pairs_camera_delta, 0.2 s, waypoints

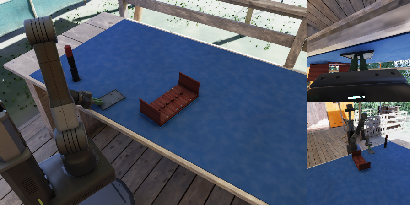R -289 -2 1386, 66 13 74, -57 -55 61, 6. Base. Camera 958, -2 -73 -68

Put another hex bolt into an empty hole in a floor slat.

position x=+0 y=+0 z=+1 rotation rx=-0.3 ry=-0.2 rz=+0.2 grip=-6 | base forward=+0 left=+0 turn_left=+0.0
